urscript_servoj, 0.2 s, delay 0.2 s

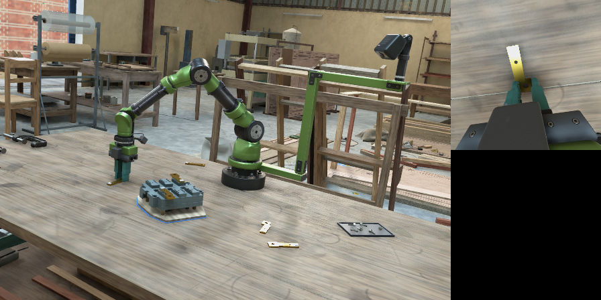R joints 22 44 -29 95 12 56 -80, 333 -315 13, 0 0 -100, 5 -100 0, 23. Camera 1481 820 532, -83 -51 -23, -54 83 10
servoj([0.3868, 0.7728, -0.5104, 1.6610, 0.2162, 0.9769, -1.4034])
rq_move(192)

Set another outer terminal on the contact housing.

servoj([0.3808, 0.7572, -0.5169, 1.6611, 0.2018, 0.9948, -1.4015])
rq_move(255)
